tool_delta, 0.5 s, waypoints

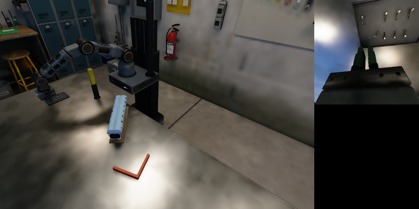R -732 680 883, -12 99 9, 63 0 78, 11. Base. Camera 1476, 1 62 79, 100 -2 0

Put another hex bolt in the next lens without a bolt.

R533541502499500506500 B500500500
